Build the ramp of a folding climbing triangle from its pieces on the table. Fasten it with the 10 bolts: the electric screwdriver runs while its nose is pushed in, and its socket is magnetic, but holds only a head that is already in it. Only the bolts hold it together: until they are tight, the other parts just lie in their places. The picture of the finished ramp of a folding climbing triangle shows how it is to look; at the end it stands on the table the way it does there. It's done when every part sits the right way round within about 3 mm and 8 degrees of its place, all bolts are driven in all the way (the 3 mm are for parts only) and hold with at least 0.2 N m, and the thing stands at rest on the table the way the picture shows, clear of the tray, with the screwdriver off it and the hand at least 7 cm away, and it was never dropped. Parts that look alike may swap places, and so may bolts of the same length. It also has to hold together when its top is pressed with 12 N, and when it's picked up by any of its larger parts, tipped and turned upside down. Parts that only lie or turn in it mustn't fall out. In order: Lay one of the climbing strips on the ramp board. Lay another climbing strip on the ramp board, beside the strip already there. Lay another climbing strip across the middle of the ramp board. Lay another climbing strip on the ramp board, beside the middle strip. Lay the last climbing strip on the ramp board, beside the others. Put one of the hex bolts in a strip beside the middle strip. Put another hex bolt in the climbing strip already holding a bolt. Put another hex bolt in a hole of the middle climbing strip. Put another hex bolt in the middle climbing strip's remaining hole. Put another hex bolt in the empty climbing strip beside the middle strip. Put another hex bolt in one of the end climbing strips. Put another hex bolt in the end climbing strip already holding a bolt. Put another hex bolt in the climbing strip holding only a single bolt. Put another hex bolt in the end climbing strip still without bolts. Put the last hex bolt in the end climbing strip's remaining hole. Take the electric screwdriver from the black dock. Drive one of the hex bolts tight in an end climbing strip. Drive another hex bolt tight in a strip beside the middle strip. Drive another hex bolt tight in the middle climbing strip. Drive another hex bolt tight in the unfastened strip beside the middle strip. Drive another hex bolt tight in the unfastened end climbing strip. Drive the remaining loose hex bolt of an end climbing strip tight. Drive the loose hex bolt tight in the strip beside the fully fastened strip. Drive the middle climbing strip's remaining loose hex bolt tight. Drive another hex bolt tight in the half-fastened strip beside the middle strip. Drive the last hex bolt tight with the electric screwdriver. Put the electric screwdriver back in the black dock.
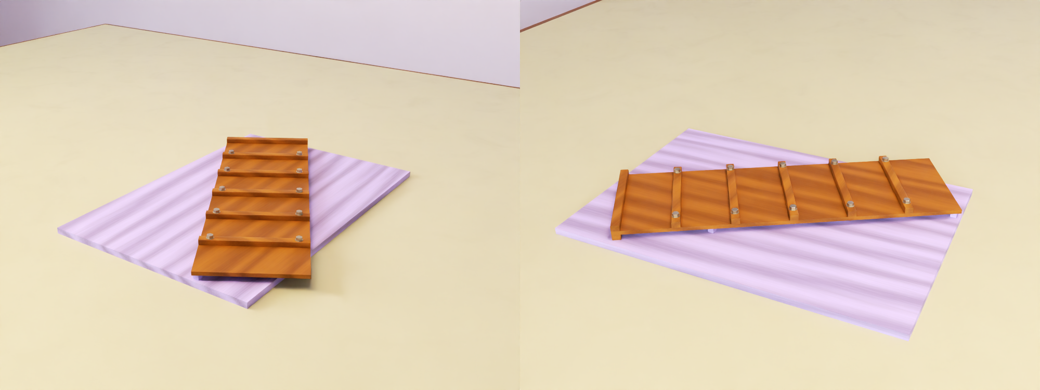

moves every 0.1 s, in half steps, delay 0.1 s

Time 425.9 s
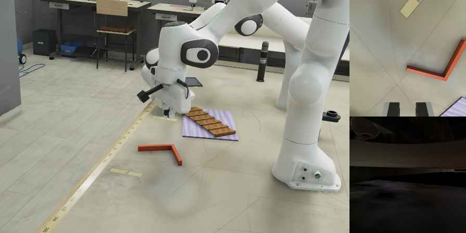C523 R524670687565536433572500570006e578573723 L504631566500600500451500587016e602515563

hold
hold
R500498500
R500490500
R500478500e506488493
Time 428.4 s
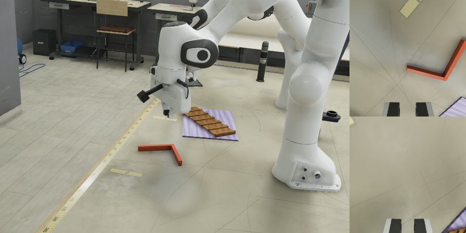C523 R534665774532592476564461434013e590551717 L504631566500600500451500587016e602515563

R511506605538548509500
R511506603536548510500e486526492
R512506600534548511500
R512508596530544512500
R508514578524536512500
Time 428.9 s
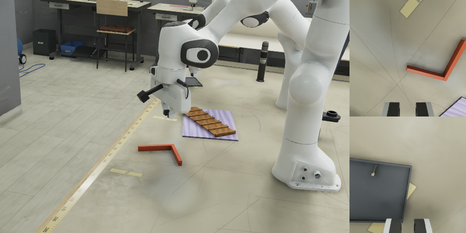C523 R537666801517598495530490405013e587557717 L504631566500600500451500587016e602515563

R504524556519526510500
R503532531511516507500
R501538515
R499532503e488524502
R501522502
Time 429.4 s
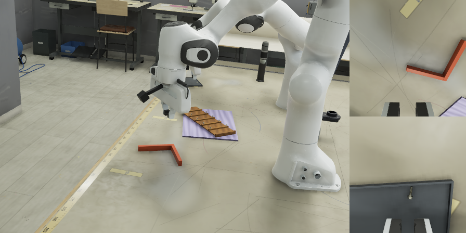C523 R538674810512599502517500401013e583564719 L504631566500600500451500587016e602515563

R499512498
hold
hold
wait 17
R503500503500502500500
R506502504501506502500
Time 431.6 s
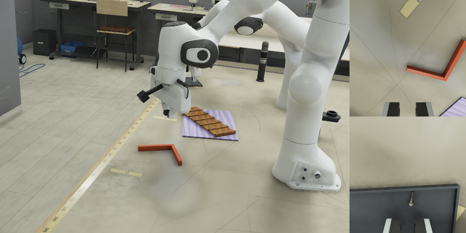C523 R538675810512599502517500401013e582565719 L504631566500600500451500587016e602515563

R512502504501512502500
R513502501500516500500
R510500498499516498500
R506498493499514498500
hold
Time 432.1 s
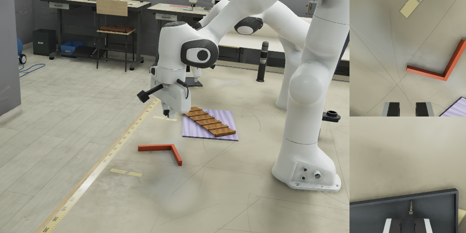C523 R540676810512599501505500400013e582565719 L504631566500600500451500587016e602515563

R501498497500502500500
hold
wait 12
R500502500
R498504501
R500508500
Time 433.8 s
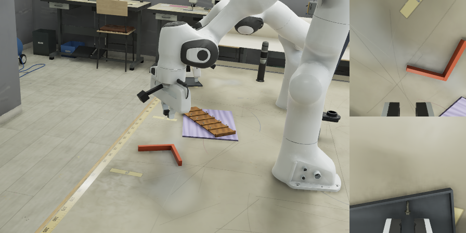C523 R541675809512599500503500400013e583565719 L504631566500600500451500587016e602515563

R500512500500502500500
R500512500
R500508500
R500504500
hold
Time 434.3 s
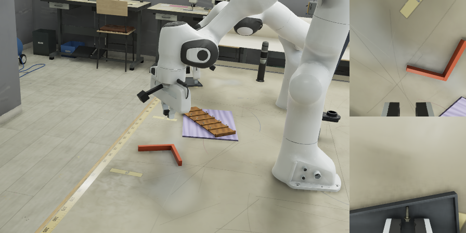C523 R541678809512599500502500400013e582566719 L504631566500600500451500587016e602515563

R500502500
R498502501500500500487
R498502501
R500502500
hold
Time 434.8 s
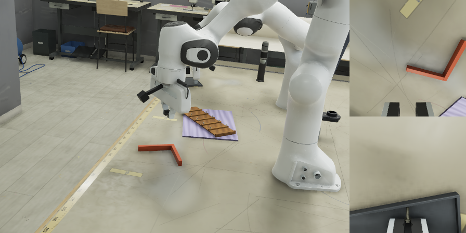C523 R540678809512599500502500400006e582566719 L504631566500600500451500587016e602515563

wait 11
R500498500
R500488500
R499472498
R499454496500498500500
R500446489496494500500e519470487
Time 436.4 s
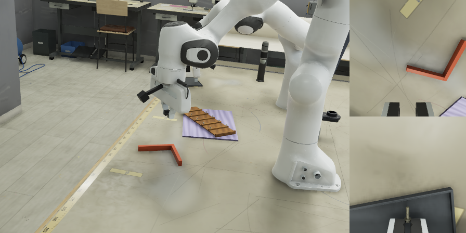C523 R540673809512599500503500400006e584563718 L504631566500600500451500587016e602515563

R500452472490486497500
R501468452483476494500
R499484430476466492500
R499492413469458492500
R500496402464454494500
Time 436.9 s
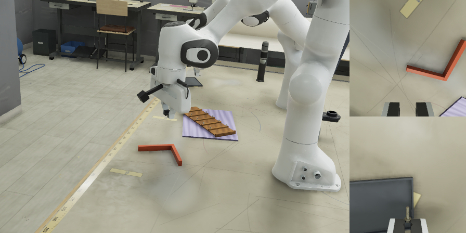C523 R540665795518598487527482405006e589553716 L504631566500600500451500587016e602515563

R503496399461452498500e520468508
R502494397460452500500
R501494395460452502500
R500496397459454505500
R498496398455456506500e507484514
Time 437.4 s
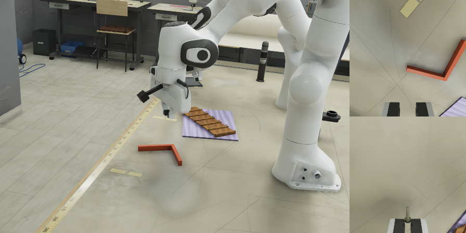C523 R541664767528589463564454438006e594545719 L504631566500600500451500587016e602515563

R496494399454458509500
R497494401456460512500
R497492401454462515500
R497492401452462516500e496500508
R498494398451464518500
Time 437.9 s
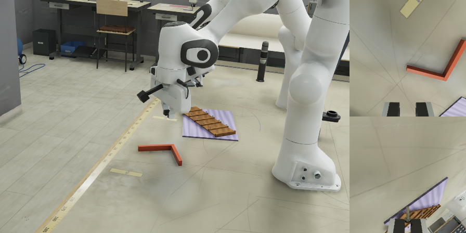C523 R541662741537573442584447488006e595543722 L504631566500600500451500587016e602515563

R498496398452468520500
R497494401451470523500
R498494403451472523500
R498496403450474525500e484518497
R498498404450478525500
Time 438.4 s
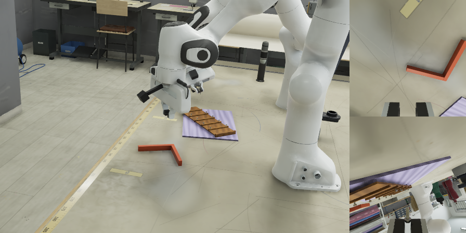C523 R540660714544552426590471533006e593545723 L504631566500600500451500587016e602515563

R498500409453482524500
R500506425463486520500
R501516446473490514500
R499524468482496509500
R500534487
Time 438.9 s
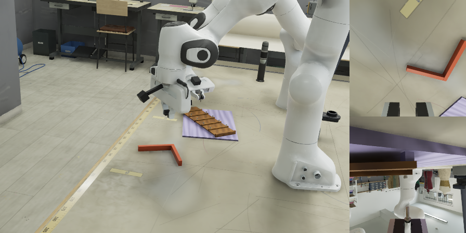C523 R541663697547535419587498549006e589551723 L504631566500600500451500587016e602515563

R499534496
R498524501
R500512500
R502506499
hold
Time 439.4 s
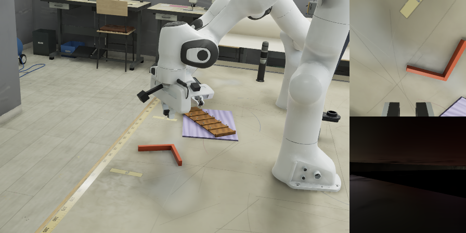C523 R541668697546534418587499549006e586555722 L504631566500600500451500587016e602515563

hold
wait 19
R498500501
R498502501
R500504500
R502504499
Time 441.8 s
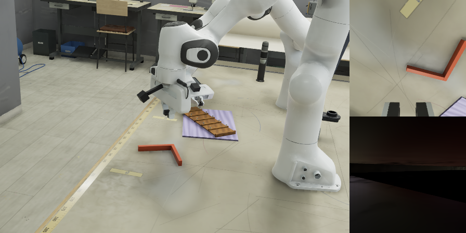C523 R541669697546535418587499549006e586555722 L504631566500600500451500587016e602515563

hold
R500502500
hold
R500502500
hold
hold
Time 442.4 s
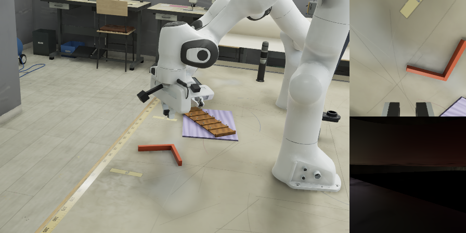C523 R541669697546535418587499549006e586556722 L504631566500600500451500587016e602515563

R501500502
R501502502
hold
R500504500e499504492
hold
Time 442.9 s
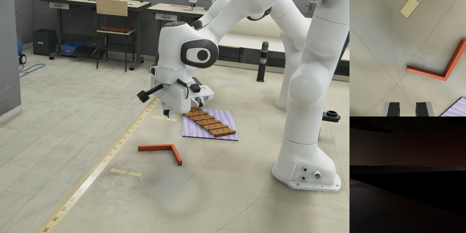C523 R541669697546535418587499549006e586556722 L504631566500600500451500587016e602515563

hold
hold
hold
hold
hold
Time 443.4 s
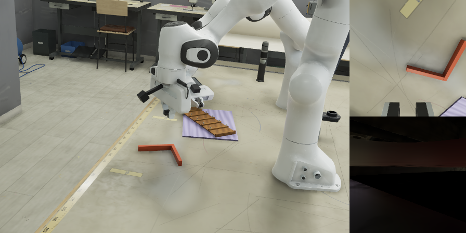C523 R541670697546535418587499549006e586556721 L504631566500600500451500587016e602515563

hold
hold
hold
hold
hold
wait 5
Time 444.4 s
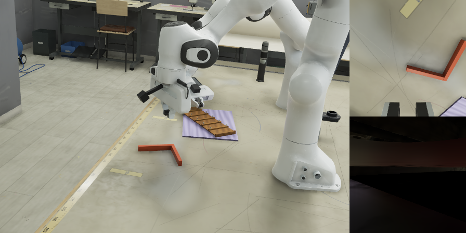C523 R541670697546535418587499549006e586556721 L504631566500600500451500587016e602515563

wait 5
R500500500500500500514
R500500500500500500507
hold
hold
R500498500
R500490500
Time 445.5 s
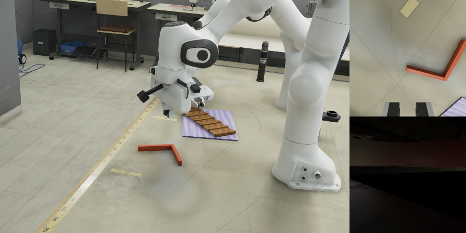C523 R541670697546535418587499549013e586556721 L504631566500600500451500587016e602515563

R500476500
R501458504499500503500
R505444507498500505505
R514446520497500510500
R527454533496502517504
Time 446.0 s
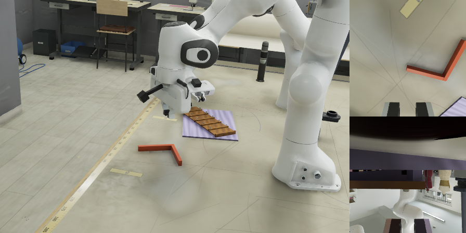C523 R542660698545535418587502548013e591547724 L504631566500600500451500587016e602515563

R541460553492504524500
R550462567492504529503e547440529
R555462578494506530500
R555460580497506531506
R557460583498504529500
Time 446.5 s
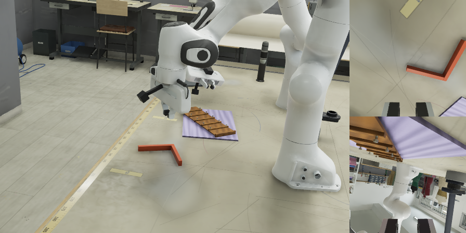C523 R554650714532539414586526543023e604531733 L504631566500600500451500587016e602515563

R559460583499504526503
R557460585503504525500
R553458585507504523503
R550460584508504521500
R549462584510504520500
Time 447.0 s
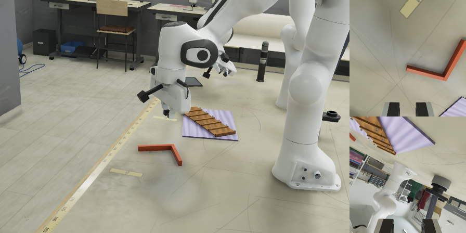C523 R568639736517546413579546540029e626519748 L504631566500600500451500587016e602515563

R550464588513504517500
R548466589514504514505
R551468590516504513500e617494546
R551468592517504511503
R551468592519504510500
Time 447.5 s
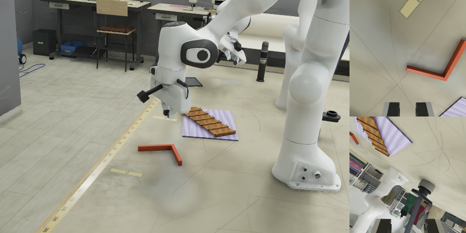C523 R582630759505557418574553542037e656516760 L504631566500600500451500587016e602515563

R551470592520504508503
R550472594522506507500
R550474594523506504503
R550476594524506502500e558512483
R551476596526506501503
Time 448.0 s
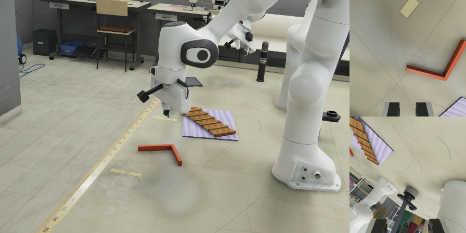C523 R595623783497571430572550547043e677519758 L504631566500600500451500587016e602515563

R553476596528508500500
R555474595529508498503
R557474594530508495500
R558476593532508494500
R561478595534510494500e522506473
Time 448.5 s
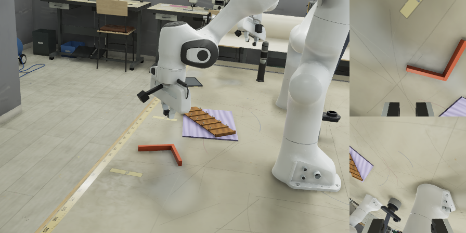C523 R610617807493586450576537553049e686521751 L504631566500600500451500587016e602515563

R561480595536510493505
R563482594537510490500
R564484591539512490503
R563486588537512490500
R557490579535510491500
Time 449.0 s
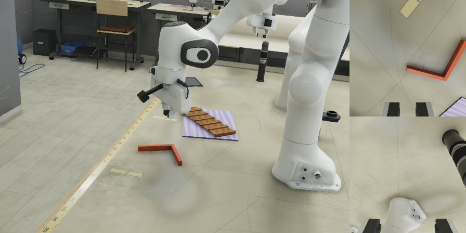C523 R626613831495598480583515554057e688521745 L504631566500600500451500587016e602515563

R545502562529508491500
R534514545523506493500
R520528525513504495500
R507534512506502498504e490496514
R500530504
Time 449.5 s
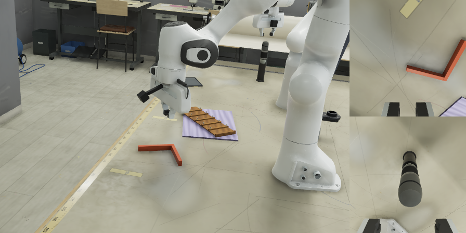C523 R635616843500600499586501551057e685520745 L504631566500600500451500587016e602515563

R499518503
R501508502502500499497
hold
hold
hold
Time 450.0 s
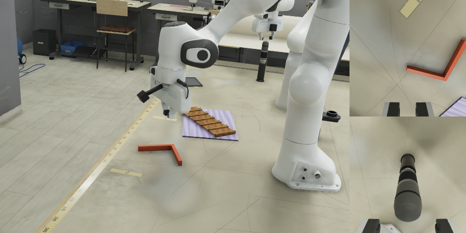C523 R635620843500600500586500551058e684519746 L504631566500600500451500587016e602515563

R500500500
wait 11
R500502500
R500508500
R502516499
R502526499
R501536502
R500542500
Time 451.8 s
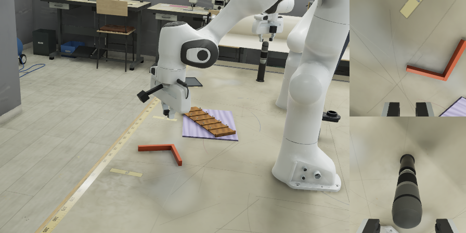C523 R635624843501600499586500551058e681519749 L504631566500600500451500587016e602515563

R500538500
R500530500
R500522500
R498512501
R500506500
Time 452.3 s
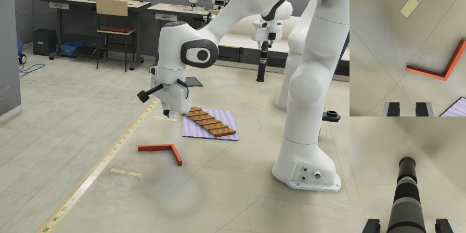C523 R635632843501600499586500551058e676517753 L504631566500600500451500587016e602515563

R500504500
hold
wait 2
R500500500500500500460
R500500500500500500460
R500500500500500500460
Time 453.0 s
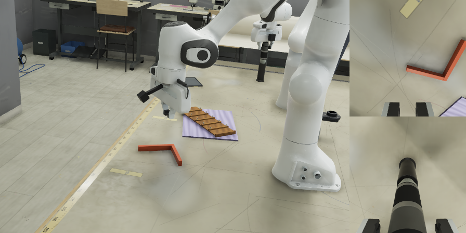C523 R635633843500600500586500551057e676517753 L504631566500600500451500587016e602515563

R500500500500500500460
R500500500500500500463
hold
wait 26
R500494500 L503502507501500497500
R502484499 L505504519502500495503
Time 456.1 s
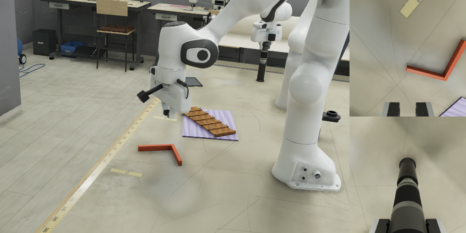C523 R635633843500600500586500551037e676517753 L504631567500600500451500587016e602515563

R500464500 L508510540504500492500
R498440501 L512514562507500489500
R496422501 L518520583509500484495
R496412501 L519524596510500481493
R499408503 L521526603512502481500
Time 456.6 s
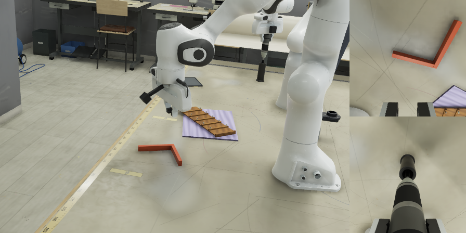C523 R635618843501600500586500551037e684520745 L507635584512599506450501587015e597515568

R500404500 L520524604512502481496
R493412494500498500500e531514475 L520522604512500481500
R480426486500494500500 L520524606511500479500
R460452472498486501500 L521524607511500479500
R440476458498480501500 L521526607513500478500e463520554
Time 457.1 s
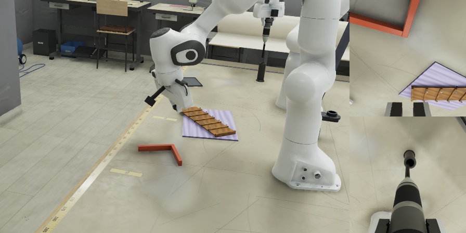C523 R631598840500600500583500555037e691523739 L513642612530594516451501587011e587519579

R427494446500476500500 L519526608514500480500
R421504438500474500500 L520528610512500481497
R417510433500472500500 L520528610512500481505
R415512432498470501500 L518530606514500480500
R416512429499470503500 L517530603514500480500
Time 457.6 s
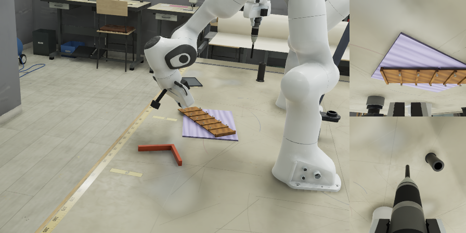C523 R610599824501600500568499574037e692523740 L518649641547585525451501587006e578526593

R421510427499470503500 L518528600514500480500
R423512424500468500500e498500524 L519526602514498480500
R423512424500468500500 L518524604512498481500
R422512422498468501500 L518522606512500481503
R424510424499468503500 L520520606514500480494
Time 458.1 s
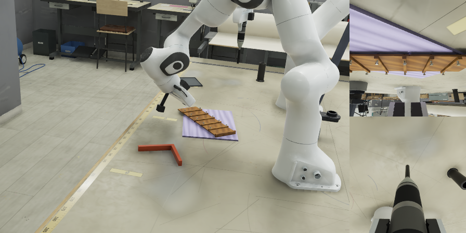C523 R590603804501600500544499590037e691522746 L523656668561572533452501588006e568538605

R426510421499468503500 L518522600512498481500e473554542
R427512418498468501500 L517520596512498481500
R430514415500468500500 L513524581511498485500
R435512411500468500500 L506532557509498490500
R440510409499468503500 L504536533504498494500
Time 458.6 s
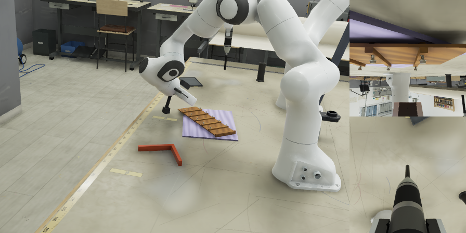C523 R572607782501600501516499599037e681519751 L528662691571559539452501587000e561552614

R442512408498468501500 L500540513
R444512408498466501500 L499534503502498499500
R446512407500466500500 L498524501
R447512404501466502500 L498512501
R450514401500466500500e443490502
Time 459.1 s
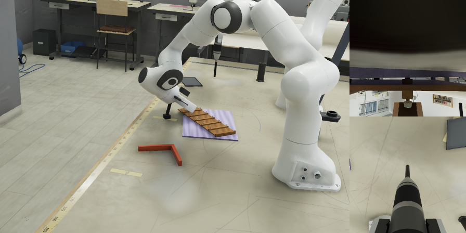C523 R557611758501600501486499599037e669516753 L528670693572557540451500587000e559558616

R454514400498466501500
R458512400498468501500
R462510399499468503500
R465510396501466502500
R469512394500466500500
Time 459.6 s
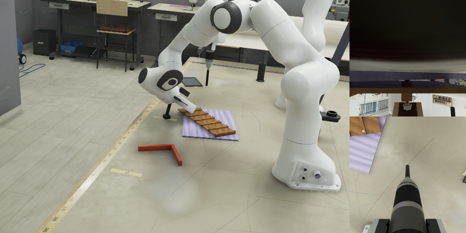C523 R547614731500600501456499590037e654514749 L528670693571557540451500587000e559557616

R473512393500466500500
R478512395498468501500
R480512396498468501500
R483512410498474501500
R486512428498478501500
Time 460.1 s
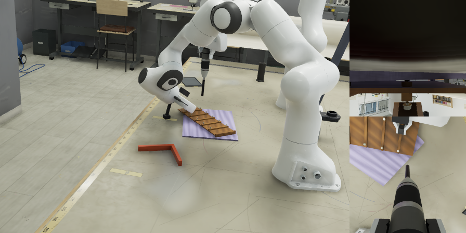C523 R541618705501600501433500574037e642515741 L528670693571557540451500587000e559557616

R491516454498486501500
R495520476
R499518492501498502500
R499512498
R500506500
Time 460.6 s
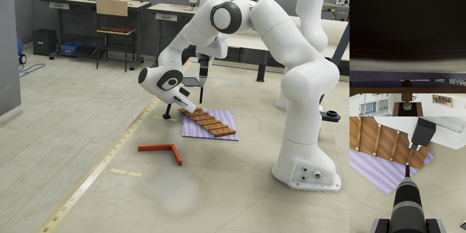C523 R540623698500600501427499569037e638516737 L528670693571557540451500587000e559557616

hold
hold
hold
hold
hold
hold
R500498500
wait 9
L502502499
L502504499
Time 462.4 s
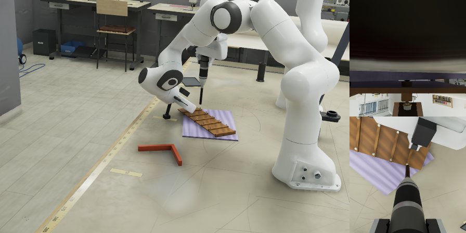C523 R540623698500600501428499569037e637516737 L528670693571557540451500587000e559557616

L502506499
L500506500
hold
L500502500
L500502500
L500504500
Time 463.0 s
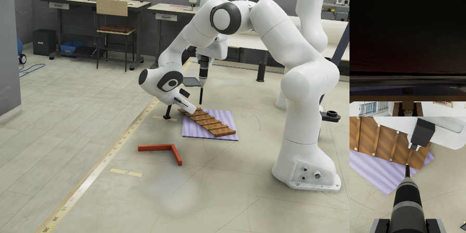C523 R540623698500600501428499569037e637516737 L528671693571557540451500587000e559558617

L500504500
hold
L502506499
hold
hold
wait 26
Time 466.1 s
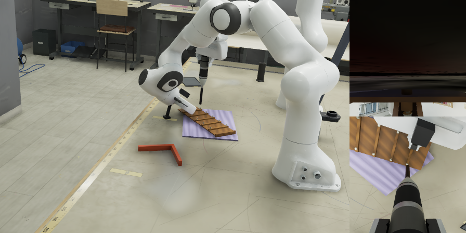C523 R540623698500600501428499569037e637516737 L528671693571557540451500587000e559558617

hold
hold
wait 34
R500502500
R500508500
R500514500
